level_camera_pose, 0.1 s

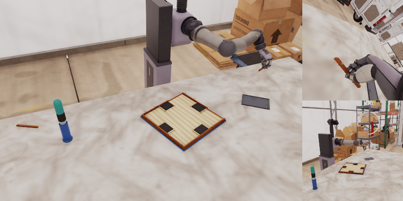R 689 821 1403, -1 100 1, 65 1 -76, 2, tips 13 33 105, 21 47 106, 6 47 105, -9 36 48. Base. Camera 914, 0 61 79, 100 0 0
R672705601499600501565501424002t500500500i500500500m500500500r500500500 B500500500

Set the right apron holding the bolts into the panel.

R672705601499600501565501424000t501508498i499497498m500496498r500499500 B496500500
